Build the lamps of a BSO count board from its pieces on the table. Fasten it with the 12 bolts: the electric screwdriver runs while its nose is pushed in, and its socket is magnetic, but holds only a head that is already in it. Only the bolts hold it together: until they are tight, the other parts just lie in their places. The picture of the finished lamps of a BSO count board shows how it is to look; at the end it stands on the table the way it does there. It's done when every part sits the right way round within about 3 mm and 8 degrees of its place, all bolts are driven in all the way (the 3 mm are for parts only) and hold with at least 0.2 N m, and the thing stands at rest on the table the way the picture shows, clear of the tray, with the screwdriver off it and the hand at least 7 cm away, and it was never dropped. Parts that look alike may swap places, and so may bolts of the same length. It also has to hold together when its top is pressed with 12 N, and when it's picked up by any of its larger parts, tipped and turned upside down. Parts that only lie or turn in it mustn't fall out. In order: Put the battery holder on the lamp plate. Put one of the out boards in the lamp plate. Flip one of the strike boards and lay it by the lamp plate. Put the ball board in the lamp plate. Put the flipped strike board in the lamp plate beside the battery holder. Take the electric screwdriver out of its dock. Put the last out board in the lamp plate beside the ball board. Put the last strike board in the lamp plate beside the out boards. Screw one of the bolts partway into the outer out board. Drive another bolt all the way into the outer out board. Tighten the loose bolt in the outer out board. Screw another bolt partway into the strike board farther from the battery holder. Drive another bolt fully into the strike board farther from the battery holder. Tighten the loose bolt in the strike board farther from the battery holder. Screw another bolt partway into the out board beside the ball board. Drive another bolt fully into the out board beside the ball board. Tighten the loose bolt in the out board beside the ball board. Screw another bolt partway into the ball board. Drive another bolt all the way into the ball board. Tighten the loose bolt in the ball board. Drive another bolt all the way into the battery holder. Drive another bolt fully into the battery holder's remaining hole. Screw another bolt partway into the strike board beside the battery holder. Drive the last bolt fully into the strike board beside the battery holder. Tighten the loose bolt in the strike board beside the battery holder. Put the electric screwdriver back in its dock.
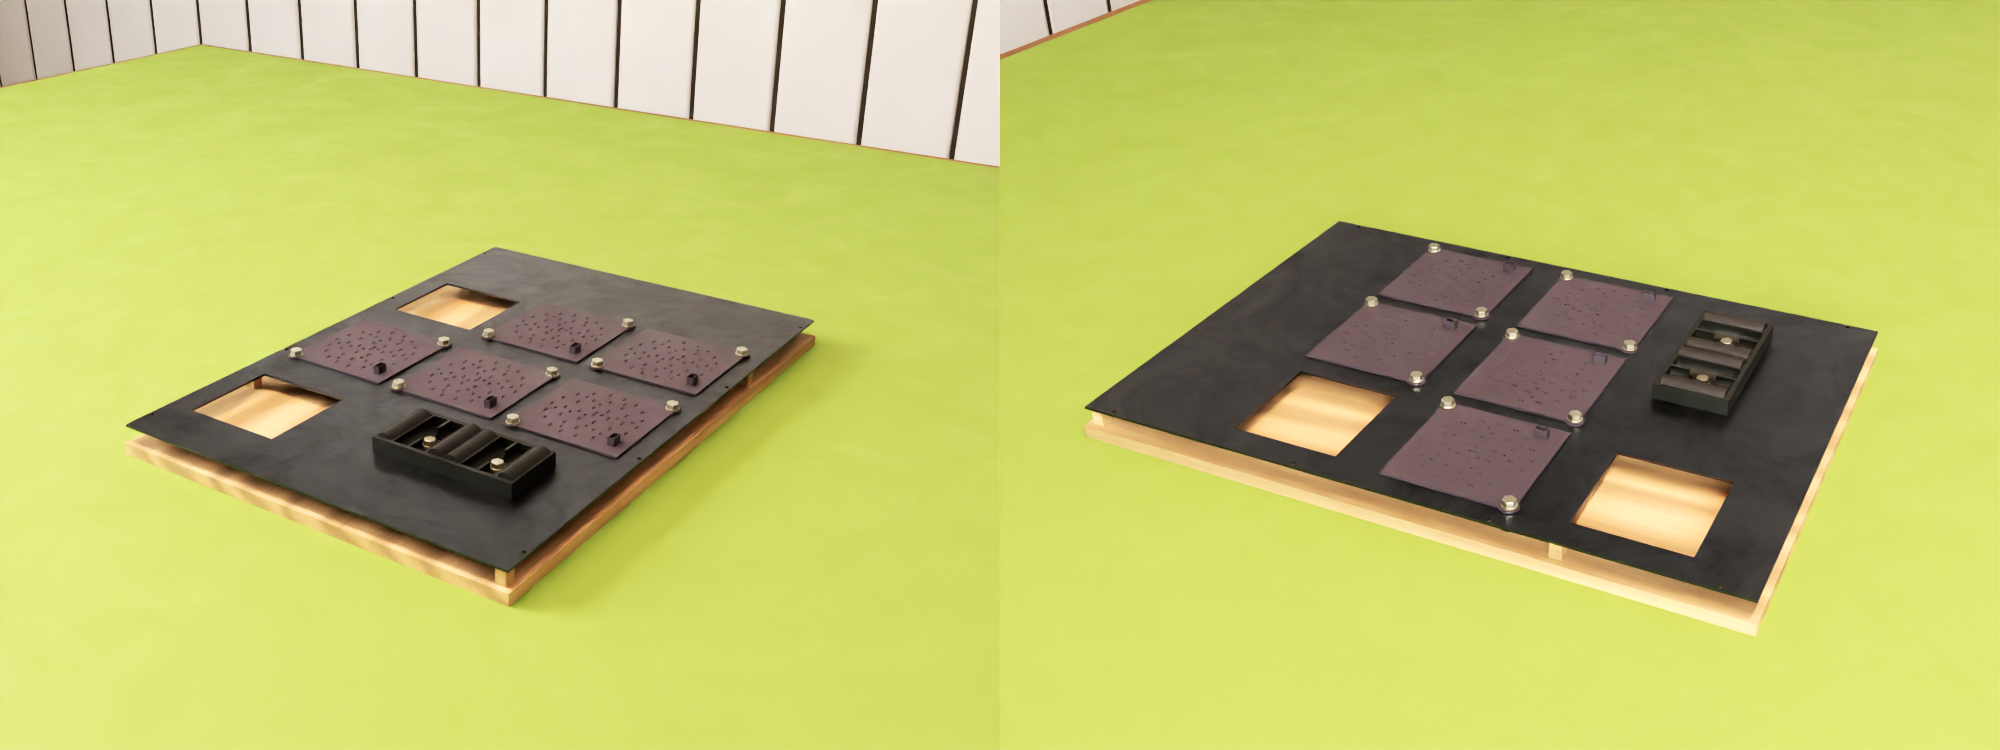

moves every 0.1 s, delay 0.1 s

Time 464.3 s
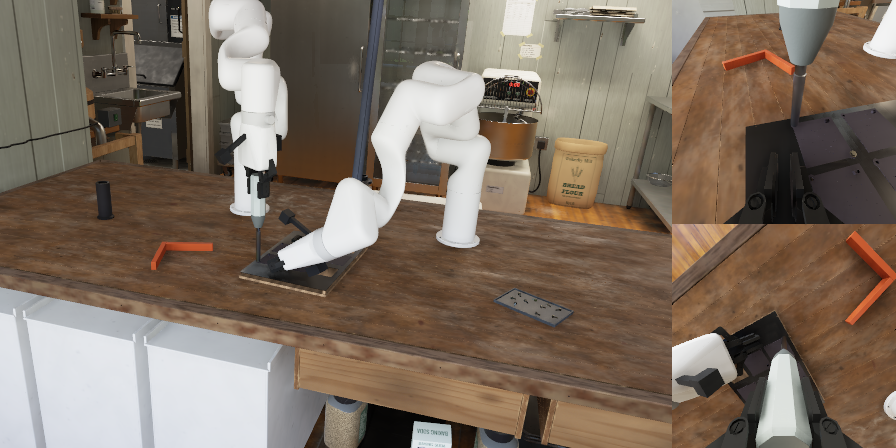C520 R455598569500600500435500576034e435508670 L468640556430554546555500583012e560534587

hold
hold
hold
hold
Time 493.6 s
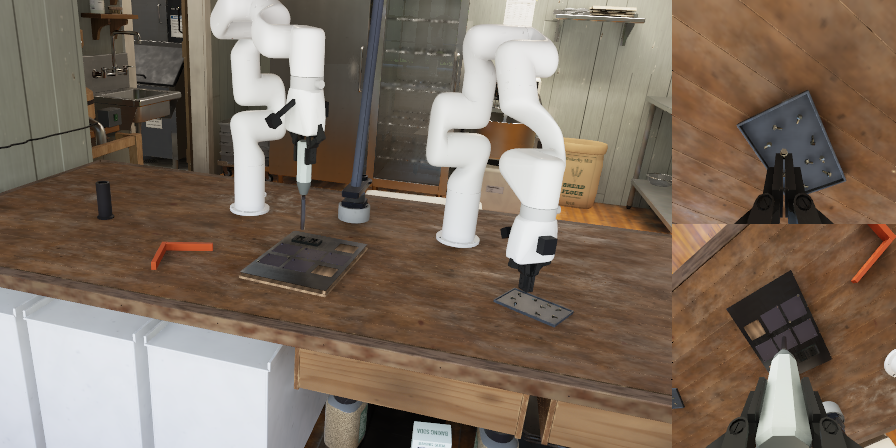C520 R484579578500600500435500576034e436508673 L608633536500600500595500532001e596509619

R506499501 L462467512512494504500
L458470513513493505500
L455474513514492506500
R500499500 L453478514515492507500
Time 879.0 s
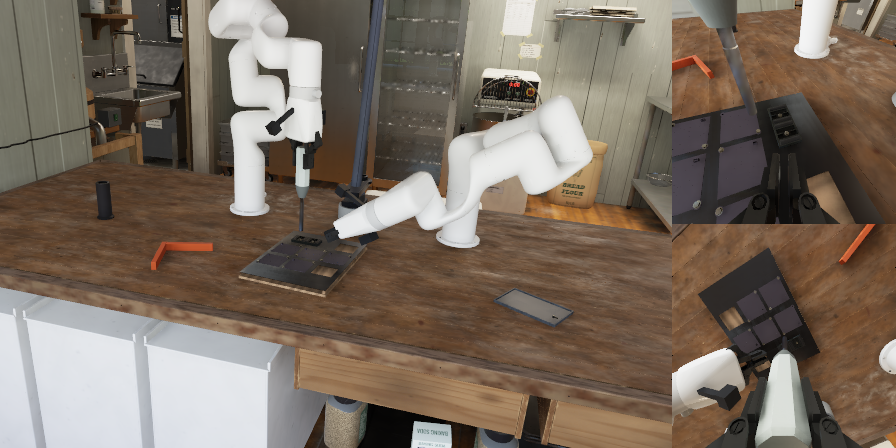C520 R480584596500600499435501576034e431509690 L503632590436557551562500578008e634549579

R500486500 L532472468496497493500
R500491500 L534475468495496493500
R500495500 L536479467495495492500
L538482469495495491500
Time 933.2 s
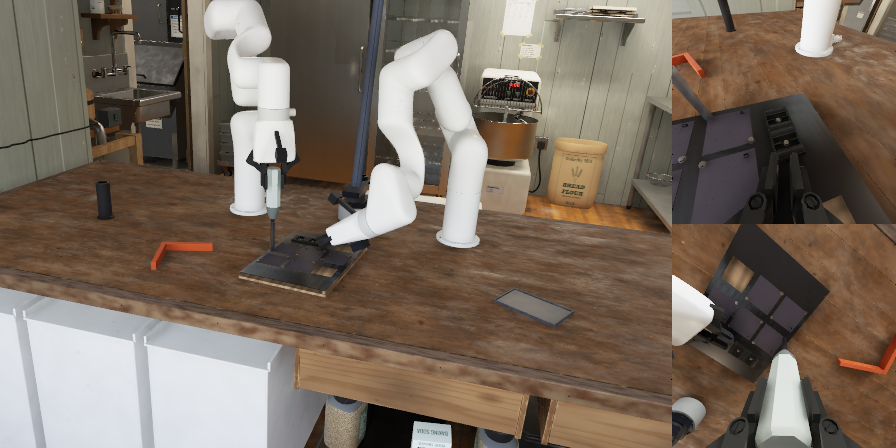C520 R463599587501600500404501471034e429508684 L496640597434554552562500578012e551521626

hold
hold
hold
hold
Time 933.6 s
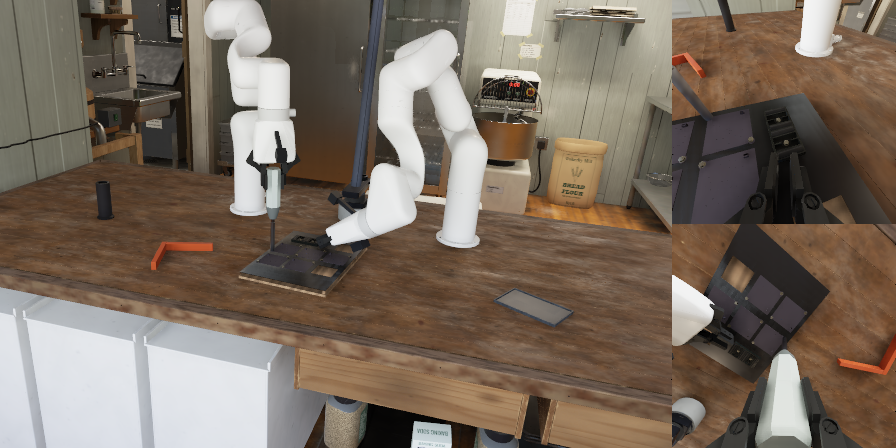C520 R463599587501600500404501471034e429508684 L496640597434554552562500578012e551521626

hold
hold
hold
hold
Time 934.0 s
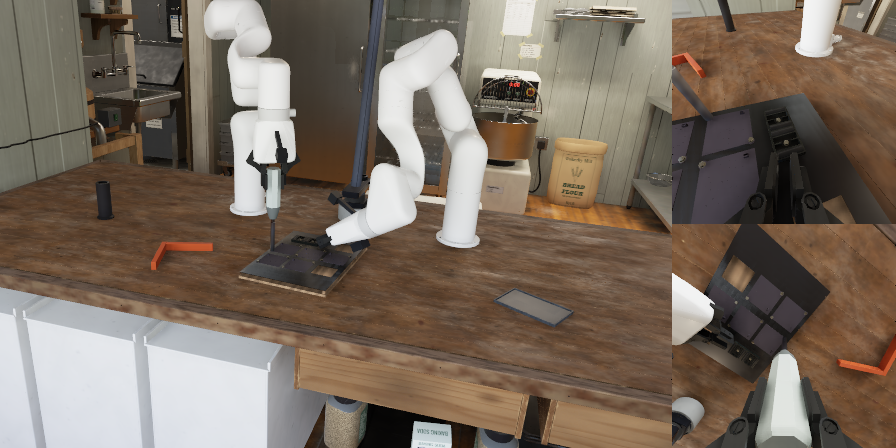C520 R463599587501600500404501471034e429508684 L496640597434554552562500578012e551521626

hold
hold
hold
hold
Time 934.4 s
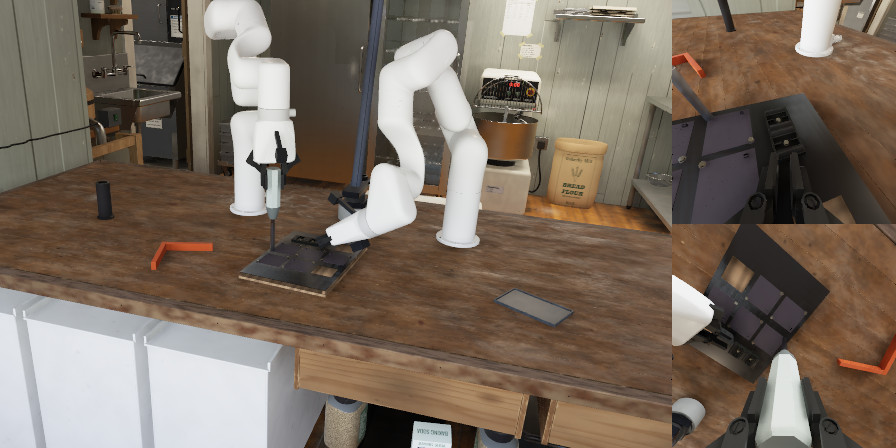C520 R463599587501600500404501471034e429508684 L496640597434554552562500578012e551521626

hold
hold
hold
hold
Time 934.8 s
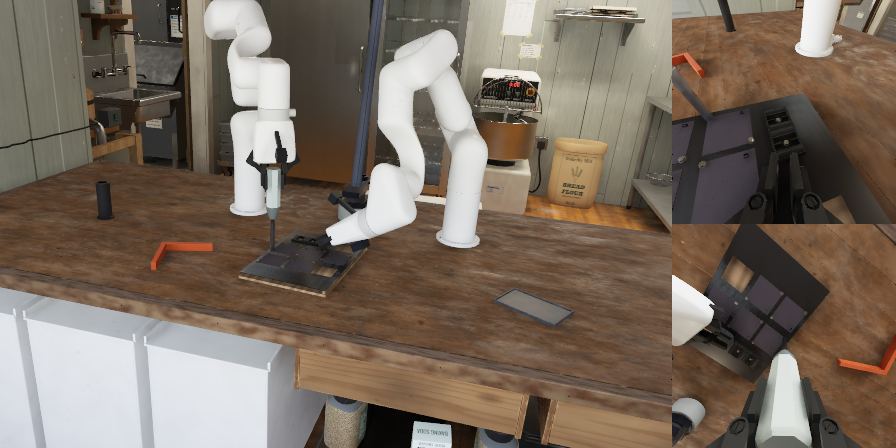C520 R463599587501600500404501471034e429508684 L496640597434554552562500578012e551521626

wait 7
R499502501
R499500501
R499499501
R500498500
R500497500
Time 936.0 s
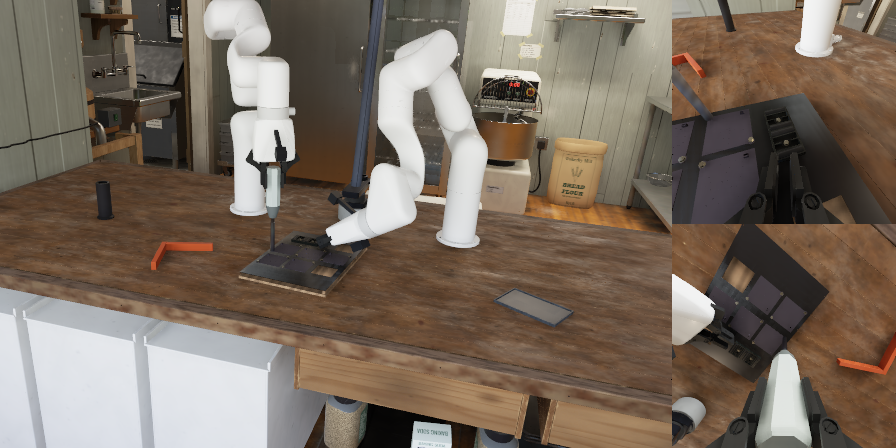C520 R462598587501600500404501471034e428508685 L496640597434554552562500578012e551521626

R500495500
R500492500
R501489500
R504487501
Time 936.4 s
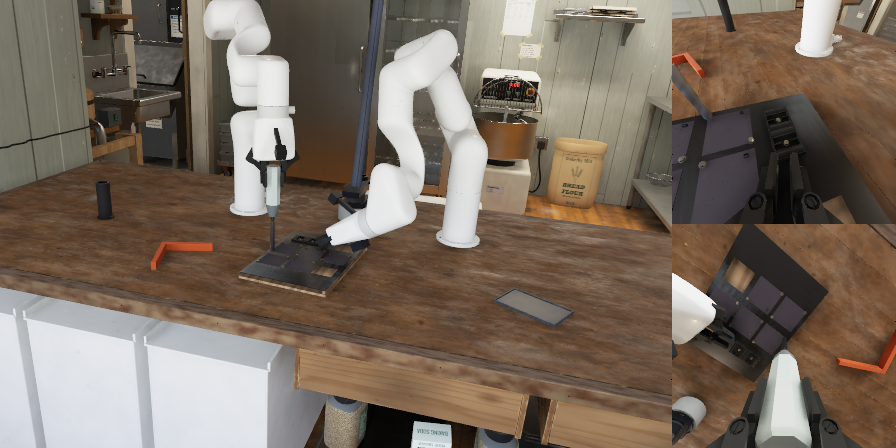C520 R463596587501600499404501471034e428508685 L496640597434554552562500578012e551521626

R511490505
R521494509
R528498513
R529500514
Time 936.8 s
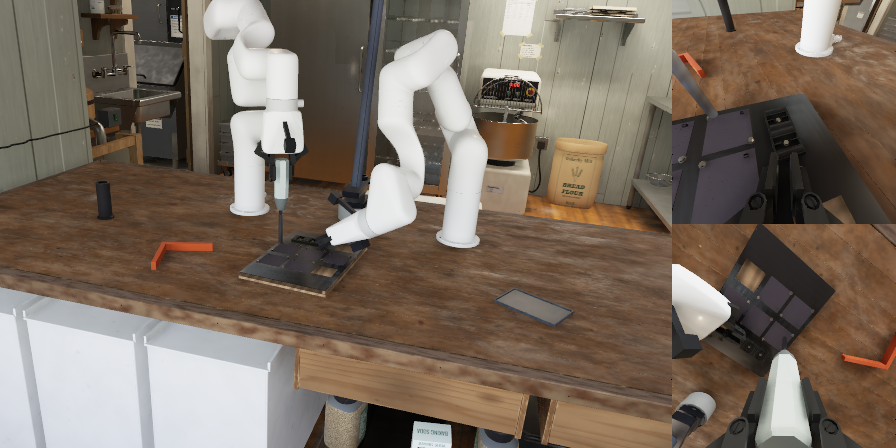C520 R469594590501600500404501471034e428508686 L496640597434554552562500578012e551521626

R526500512
R521501510
R514503506
R506504502
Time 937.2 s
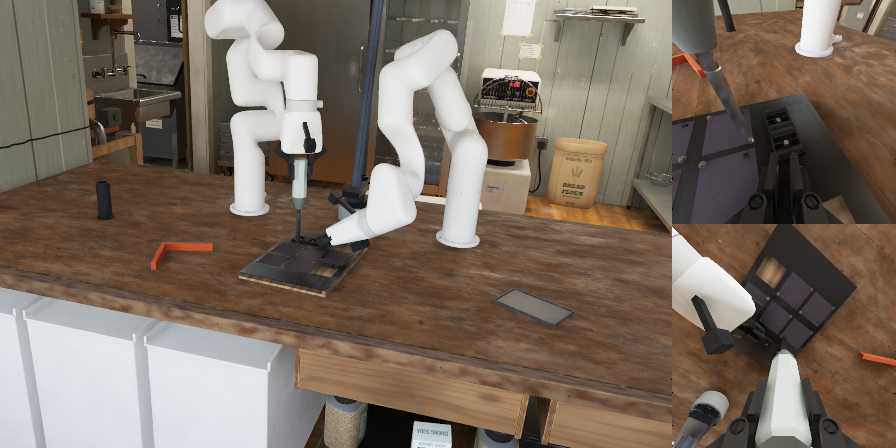C520 R480595595501600500404501471034e429508686 L496640597434554552562500578012e551521626

R502505501
hold
hold
hold
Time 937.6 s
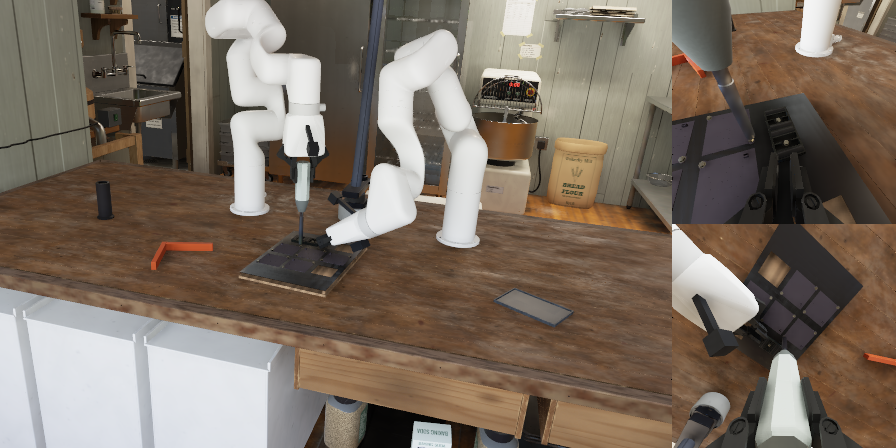C520 R480596595501600500404501471034e429508686 L496640597434554552562500578012e551521626

hold
hold
hold
hold
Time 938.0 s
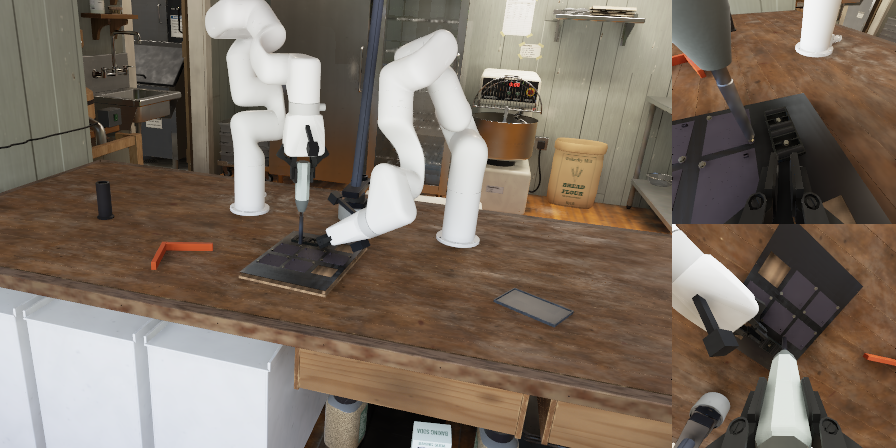C520 R480596595501600500404501471034e429508686 L496640597434554552562500578012e551521626

hold
hold
hold
hold
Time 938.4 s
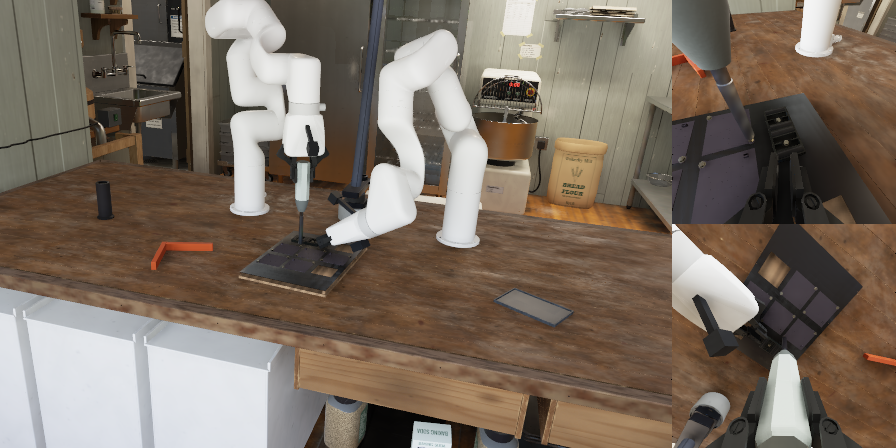C520 R480596595501600500404501471034e429508686 L496640597434554552562500578012e551521626

hold
R500500499
R501501499 L501503501
R500501499
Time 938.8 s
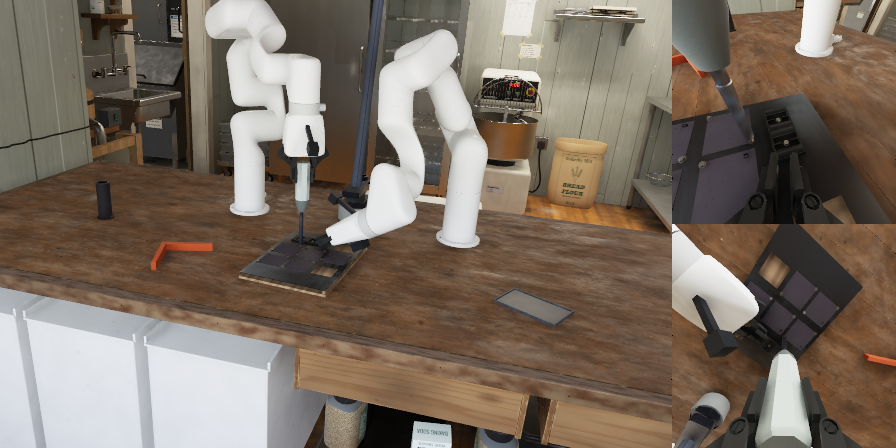C520 R481597595501600500404501471034e429508685 L496640597434554552562500578012e551521626

R500500500
R500501500 L500504501
hold
hold
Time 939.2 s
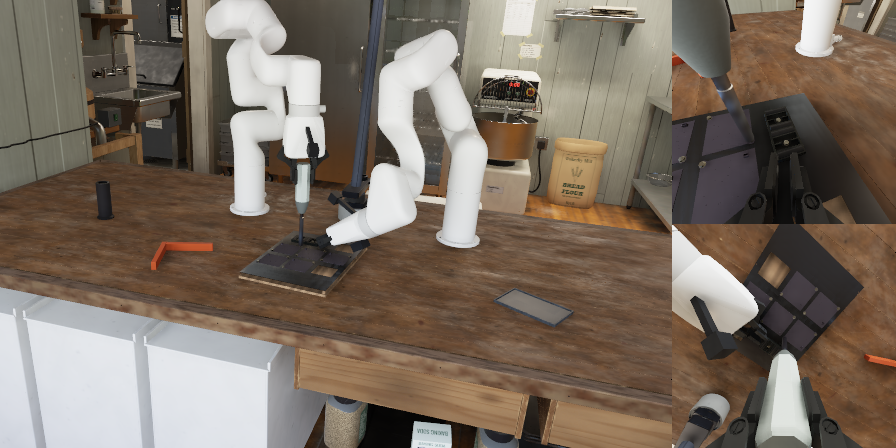C520 R481597595501600500404501471034e430508685 L496640597434554552562500578012e551521626

hold
R500499500
hold
R499500500
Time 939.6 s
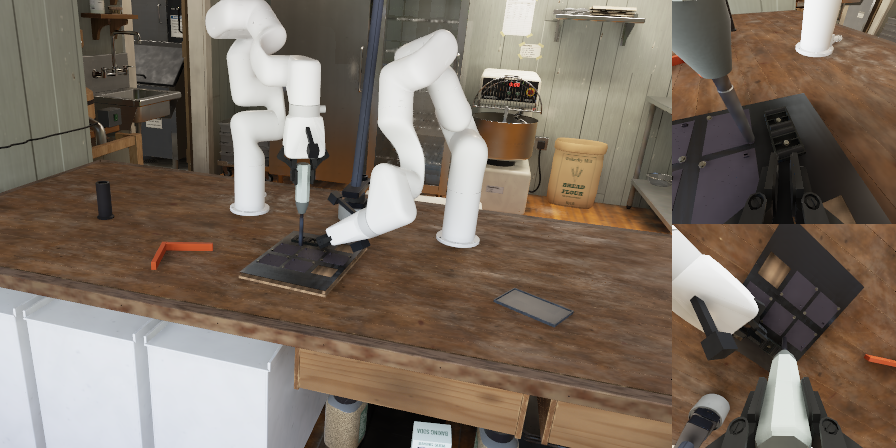C520 R481597595501600500404501471034e430508685 L496640597434554552562500578012e551521626

hold
hold
R500500500
R500501500
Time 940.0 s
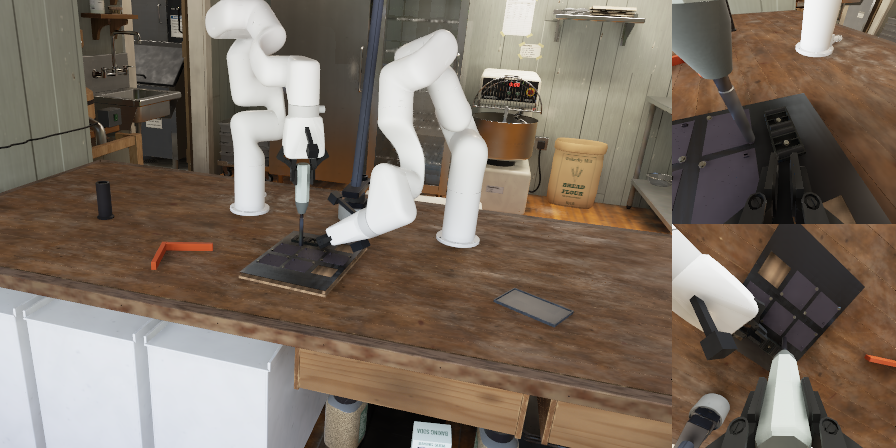C520 R480597595502600500404502471034e429508685 L496640597434554552562500578012e551521626

R500503500
R500505500
R500506500
R500506501
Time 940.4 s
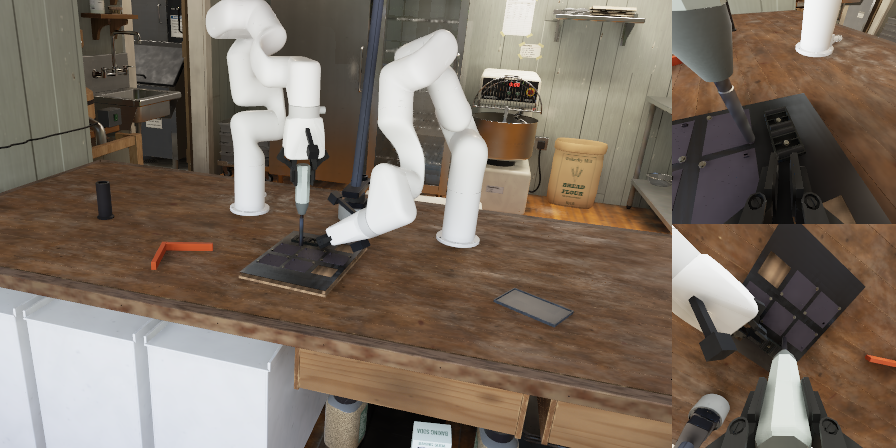C520 R481598595501600500404501471034e430508685 L496640597434554552562500578012e551521626

R500506501
hold
hold
hold
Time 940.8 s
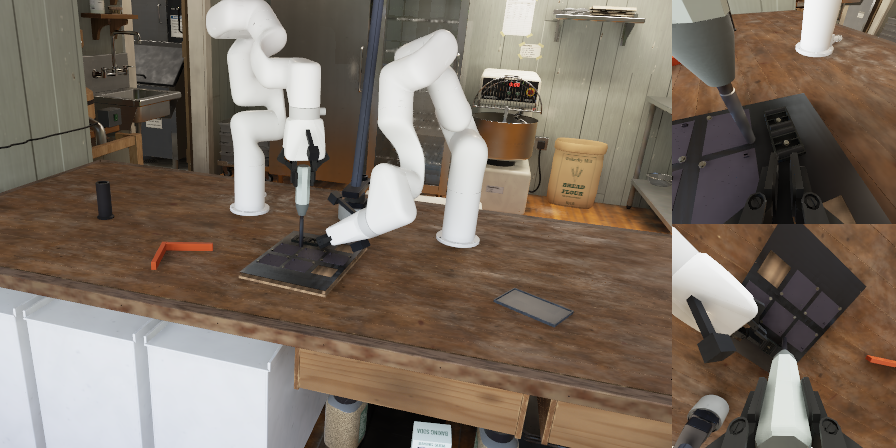C520 R481599595501600500404501471034e430508684 L496640597434554552562500578012e551521626

hold
hold
hold
R499505500
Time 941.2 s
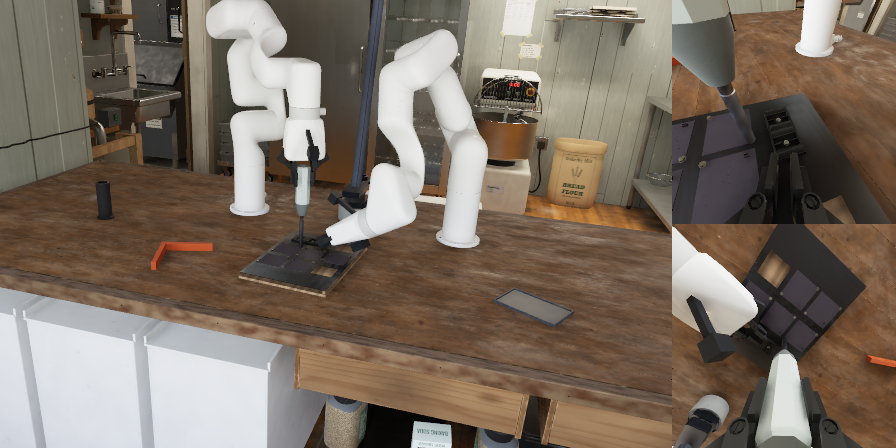C520 R481599595501600500404501471034e430508684 L496640597434554552562500578012e551521626

hold
hold
hold
hold
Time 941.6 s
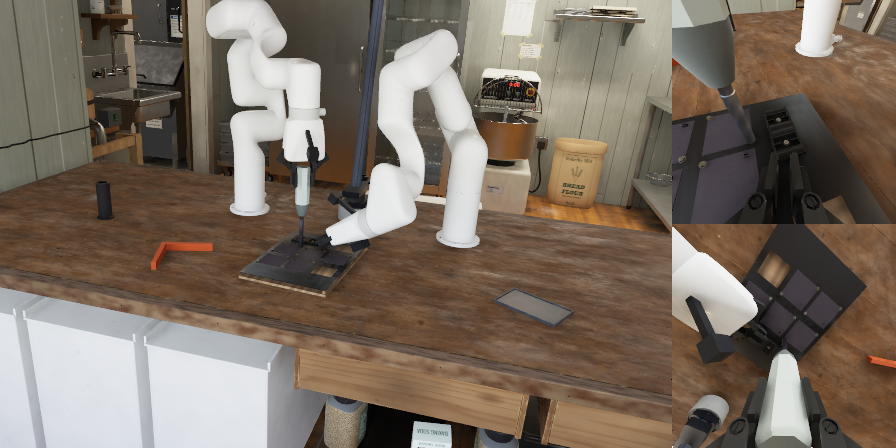C520 R481599595501600500404501471034e430508684 L496640597434554552562500578012e551521626

hold
hold
hold
hold
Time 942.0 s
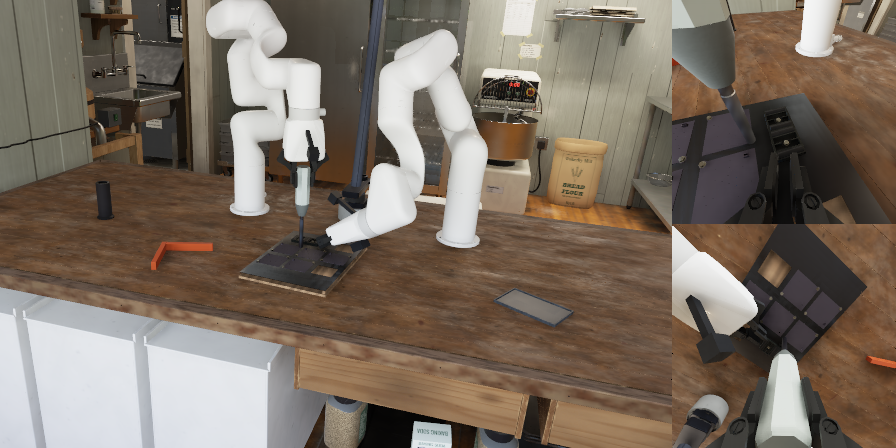C520 R481599595501600500405501470034e430508684 L496640597434554552562500578012e551521626

hold
hold
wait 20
R500502501
R500500501
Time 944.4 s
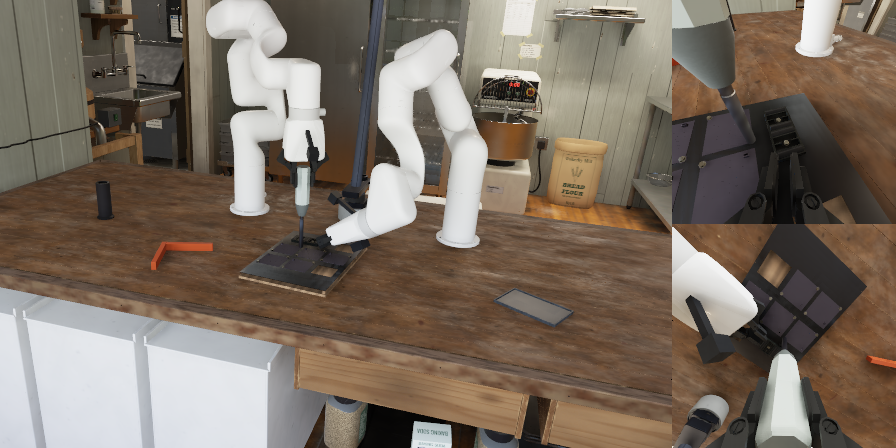C520 R481599595501600500404501471034e430508684 L496640597434554552562500578012e551521626

R500499501
R499498500
R499497500
R500495500
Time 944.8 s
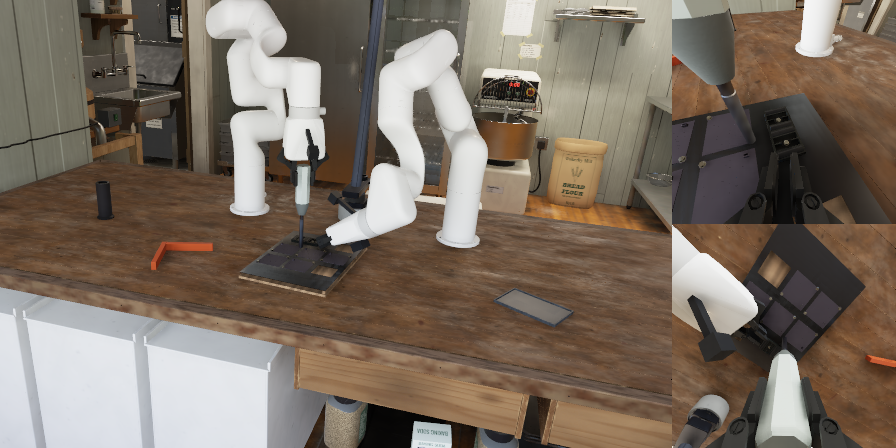C520 R481598595501600500404501471034e430508685 L496640597434554552562500578012e551521626

R500492500
R501488499 L502501500e497502503
R500484499 L507494496
R500479500 L512484492500500499540
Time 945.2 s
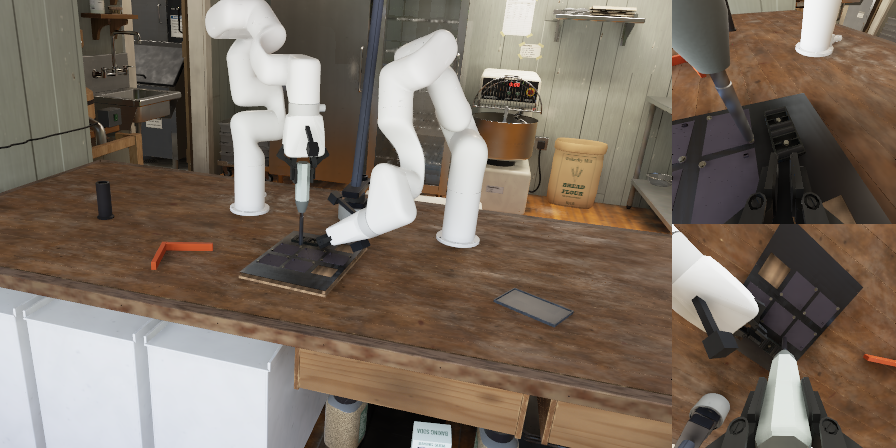C520 R481595595501600500404501471034e429508686 L496640597434554552563500578012e552521627

R500473500 L516474488500500500540
R500473500 L520470487500501500540
R500474500 L525463481500500500540
R500478500 L528460480500501500532
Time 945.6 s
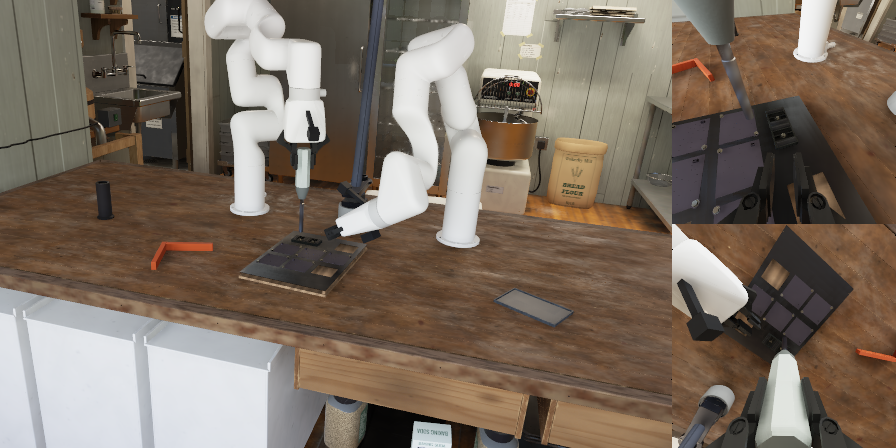C520 R480585595501600500404501471034e428509688 L504629591434554552562500578028e568513624

R500484500 L531460477
R500491500 L533463478
R500495500 L536465476501500499500
L538467475
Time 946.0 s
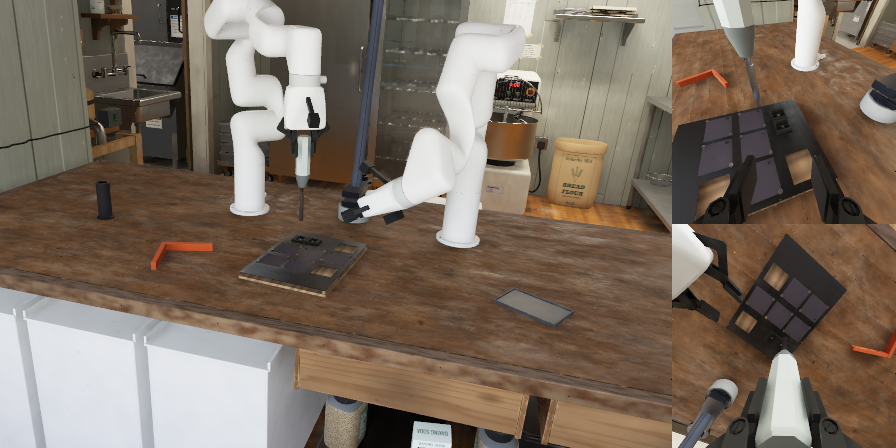C520 R480579595501600500404501471034e428509688 L518612582434554552562501578056e602509619

L539469475e538506505
L541473472
L542478471500501500500
L544483471
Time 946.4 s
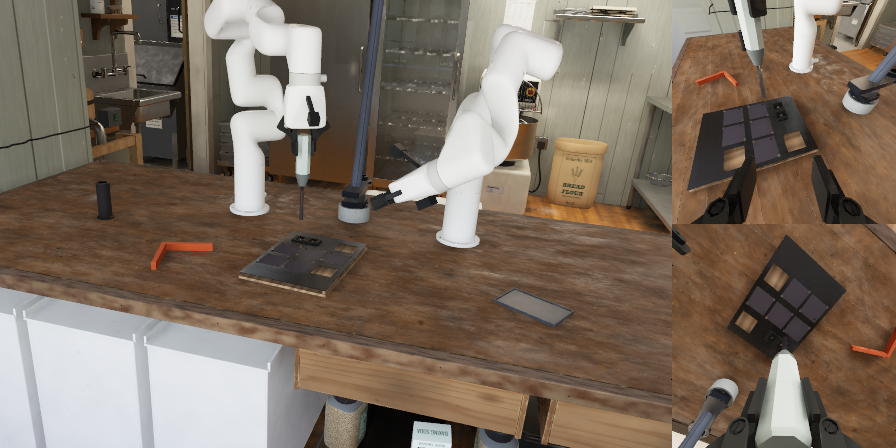C520 R480579595501600500404501471034e428509688 L535600570434554552562500578056e614511621

L545490470e492500490
L544495470
L543502471
Re497500498 L540507473
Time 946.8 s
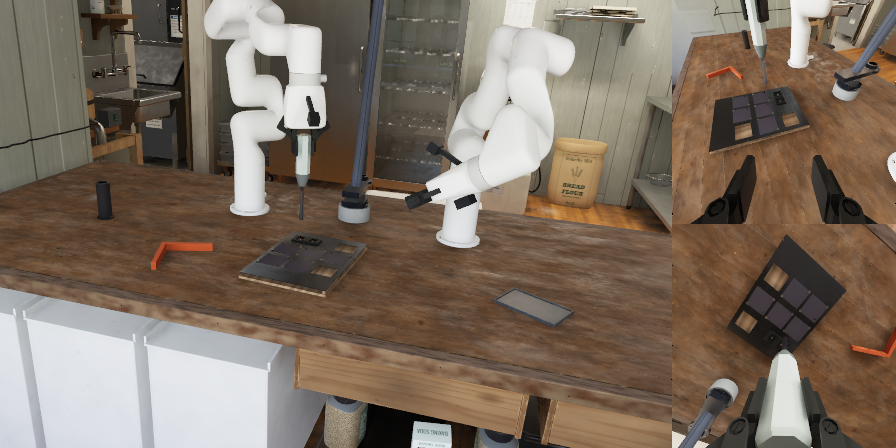C520 R480579595501600500404501471034e428509688 L554597557434554552562501578056e616513615

L531509479
R500499499 L521507485
L514506490
L506503494
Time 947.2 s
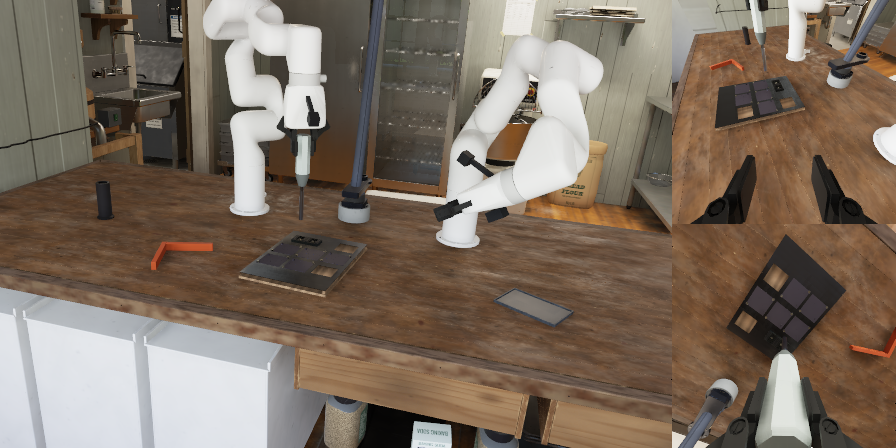C520 R480579595501600500404501471034e427509688 L566600549434554553562500578056e626519609

L502501497
hold
L500500500
hold
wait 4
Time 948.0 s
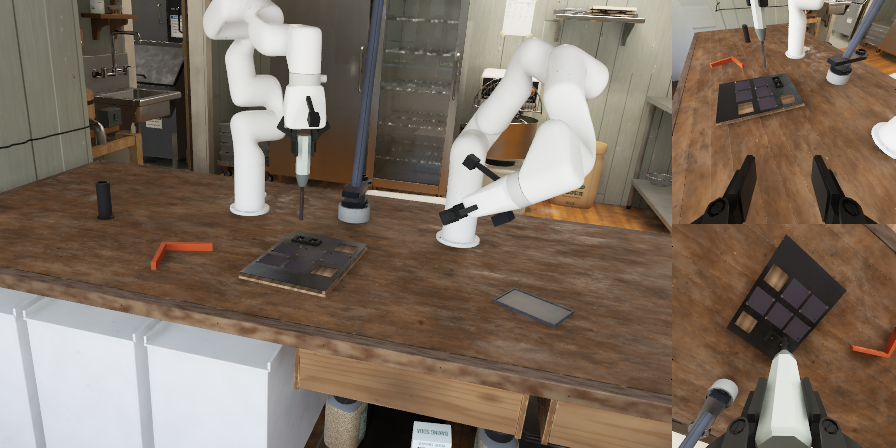C520 R480579595501600500404501471034e427509688 L567601548434554553563500578056e627520608

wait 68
R499497500
R496490502500502500500
R491483503500506500500
R480482506499514500500
R468488511500521501500
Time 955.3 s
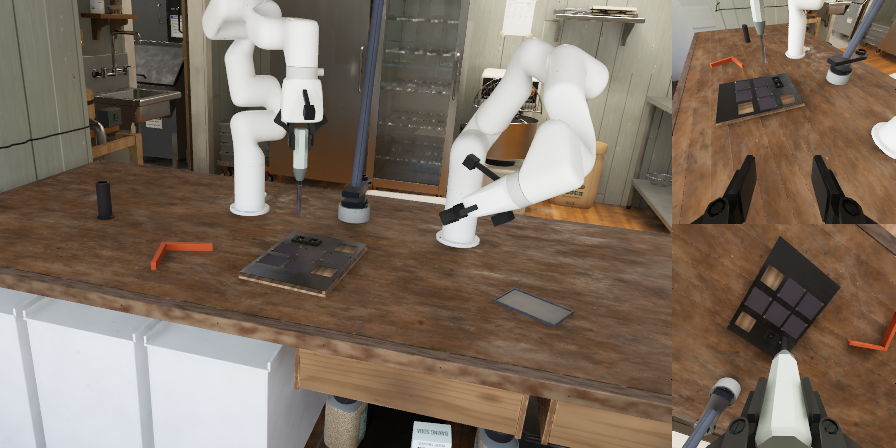C520 R476574597501600499402501482034e425510692 L567601548434554553563500578056e626520608

R461492513500525500500
R459497515501526501500
R458497514500526501500
R459497514500526501500
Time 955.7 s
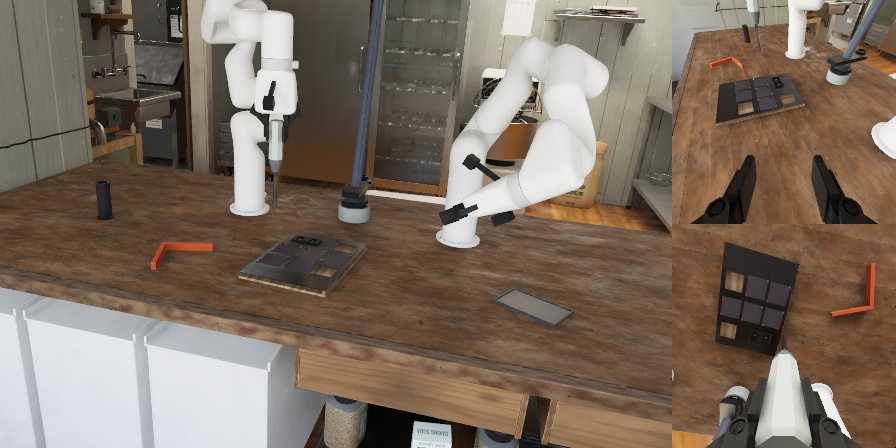C520 R458572603500600499402500520034e423513703 L567601548434554553563500578056e627520608

R458496513500527500500e498511524
R460497513500527500500
R459498514501526500500
R459497514500526500500
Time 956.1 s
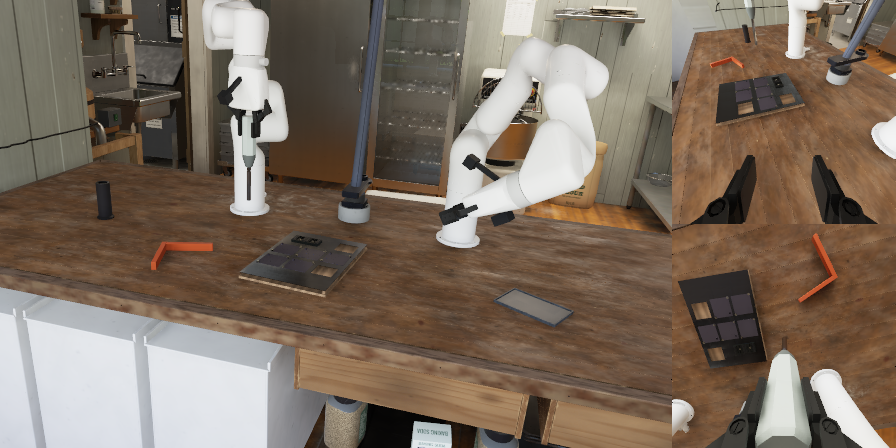C520 R440571608500600499418500557034e423518714 L567601548434554553563500578056e627520608

R459497514500527500500
R462496514500526501500
R459497514501526501500e512506511
R459498513500526500500
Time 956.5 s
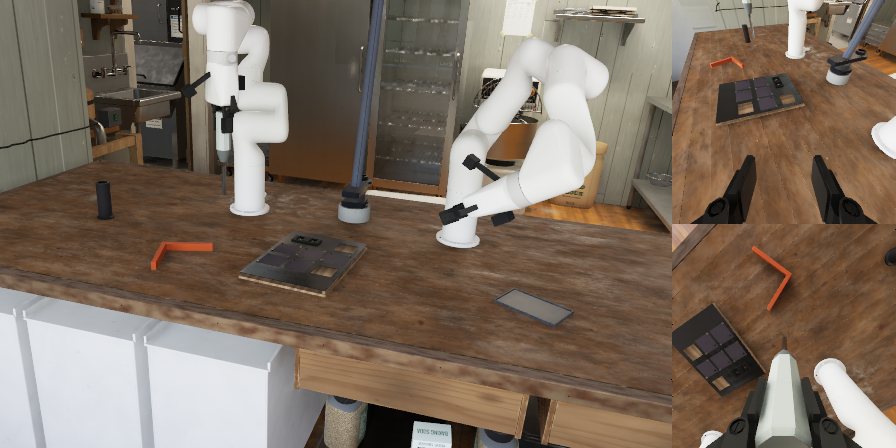C520 R422570615499600500447500585034e429521720 L567601548434554553563500578056e627520608

R459498513500526500500
R458497513500527500500
R458497513500527500500
R460497513501526501500e512497496
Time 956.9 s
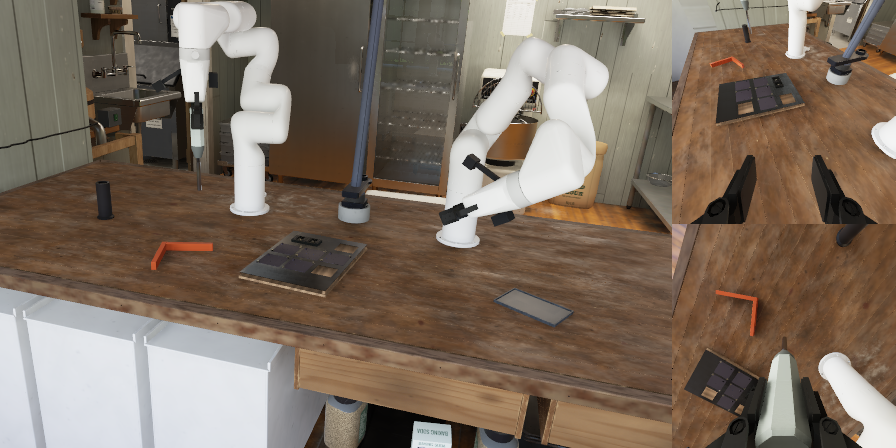C520 R404570621500600500484500599034e436522721 L567601548434554553563500578056e627520608

R459497514501527501500
R461496513500526500500
R459497514500526500500
R461497513500525501500
